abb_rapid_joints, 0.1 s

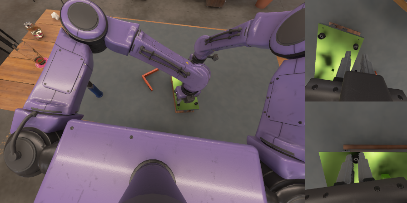R joints 123 2 15 86 -9 -46 -77, 551 -167 87, 1 0 -100, -92 -38 -1, 15. L joints 109 -3 69 101 -52 -78 -41, 337 -108 144, 1 0 -100, -34 94 0, 25. Torso joints 743. Base. Camera 105 7 673, 36 5 -93, 14 -99 0
T_ROB_R: MoveAbsJ [123.2,2.3,14.9,86.1,-9.2,-46.3,-77.3], vmax, fine, tool0;
T_ROB_R: g_MoveTo 14.6;
T_ROB_L: MoveAbsJ [108.7,-3.3,69.3,100.6,-52.4,-78.4,-40.9], vmax, fine, tool0;
T_ROB_L: g_MoveTo 24.9;
Set_torso [742.9];
Set_base [0.0,0.0,0.0];

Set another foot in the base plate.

T_ROB_R: MoveAbsJ [123.4,2.3,14.9,86.2,-9.2,-46.4,-77.3], vmax, fine, tool0;
T_ROB_R: g_MoveTo 0.3;
T_ROB_L: MoveAbsJ [100.8,-0.7,75.0,100.6,-56.8,-87.6,-35.7], vmax, fine, tool0;
Set_torso [742.0];
